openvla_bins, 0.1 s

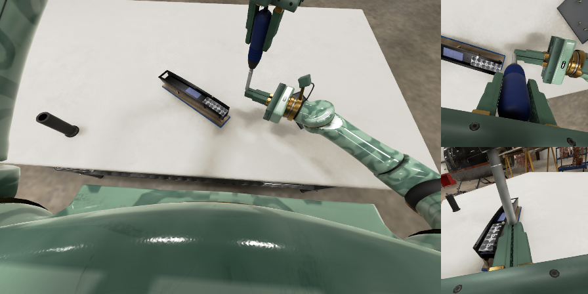R 91 -171 466, -87 -42 25, 48 -82 32, 1. L 83 -233 320, -1 36 93, 83 52 -20, 32. Base. Camera 485, 0 -36 -93

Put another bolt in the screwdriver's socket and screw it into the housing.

128 128 128 128 128 128 35 128 128 128 128 128 128 1 128 128 128
